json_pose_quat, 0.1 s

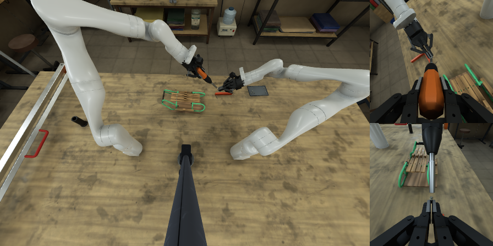R 476 -234 115, 0 81 -58, 100 0 0, 2. L 477 -71 251, 2 -68 -73, -84 39 -38, 33. Camera -101 2 803, 41 1 -91, 3 -100 0
{"right": {"position": [0.476, -0.234, 0.115], "rotation": [0.324, -0.628, -0.630, -0.322], "gripper": 0.002}, "left": {"position": [0.477, -0.071, 0.251], "rotation": [0.169, 0.448, -0.815, 0.326], "gripper": 0.033}}

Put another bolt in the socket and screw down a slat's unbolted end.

{"right": {"position": [0.477, -0.229, 0.118], "rotation": [0.327, -0.626, -0.629, -0.325], "gripper": 0.000}, "left": {"position": [0.477, -0.071, 0.252], "rotation": [0.170, 0.447, -0.815, 0.327], "gripper": 0.023}}
